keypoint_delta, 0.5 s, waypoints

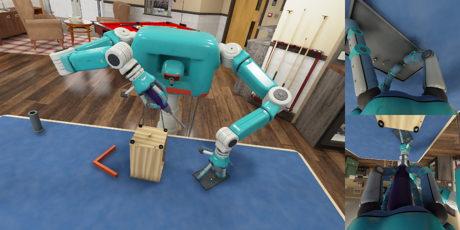R -3 351 604, 70 71 -9, 53 -44 72, 25, tips 0 -19 123, 18 0 123, 0 19 122, -19 0 123. L 275 693 592, 0 100 0, -45 0 89, 11, tips 0 13 111, 94 0 111, 0 -12 111, -96 0 108. Base. Camera 695, 6 55 83, 99 -11 0

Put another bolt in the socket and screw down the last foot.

R500499500508494510492507489t500520489i471499482m499473484r530499481 L500500500504500492496500508t500496500i503500498m500504500r499500500 B500500499
